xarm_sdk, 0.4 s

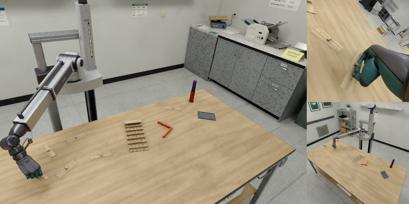R 676 -380 820, -4 -1 -100, 87 49 -4, 0, tips 18 37 104, 19 56 104, 6 33 76, -8 29 69, -17 31 61. Base. Camera 1597 -279 1815, -69 47 -55, 53 85 6
arm.set_servo_cartesian([675.6, -380.3, 820.5, -177.8, -0.4, 119.1])
arm.set_gripper_position(0)
arm.move_thumb(17.9, 37.4, 103.8)
arm.move_index(19.1, 56.1, 103.7)
arm.move_middle(6.5, 32.9, 75.6)
arm.move_ring(-8.1, 29.1, 69.3)
arm.move_little(-16.8, 30.7, 61.2)
base.move(0.0, 0.0, 0.0)

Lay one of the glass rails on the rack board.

arm.set_servo_cartesian([683.6, -283.5, 819.8, -177.7, -0.7, 124.2])
arm.move_thumb(17.7, 38.9, 102.1)
arm.move_index(19.6, 52.2, 101.6)
arm.move_middle(6.4, 32.8, 75.3)
arm.move_ring(-8.3, 29.1, 67.3)
arm.move_little(-16.1, 30.8, 62.1)
base.move(0.0, -0.1, 0.0)
